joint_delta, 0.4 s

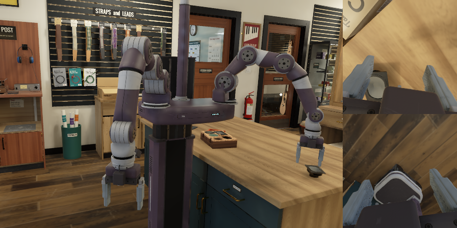R joints 35 66 -7 99 0 23 -1, 417 -438 120, 0 0 -100, -57 -82 0, 94. L joints 43 37 52 65 1 27 -93, 358 468 108, 0 -1 -100, -75 -66 0, 83. Torso joints 800. Base. Camera 1172 -652 554, -88 43 -19, 43 90 3

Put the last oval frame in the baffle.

R500500500500499500501500 L607592431412493561508500 B500500500
